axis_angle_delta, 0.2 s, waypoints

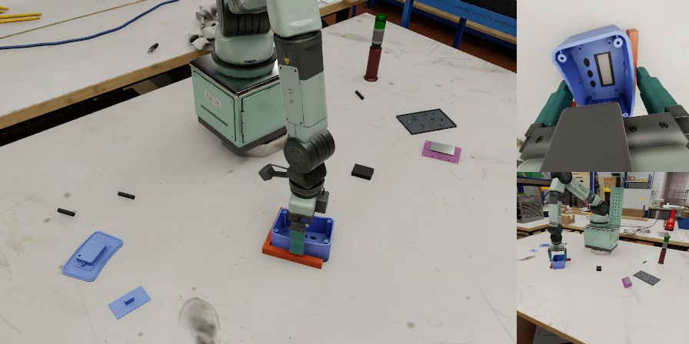R 381 -171 46, 0 0 -100, 57 -82 0, 94. Camera 875 -688 816, -59 48 -65, 63 78 0

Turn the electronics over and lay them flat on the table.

position: 0.0 0.0 0.2
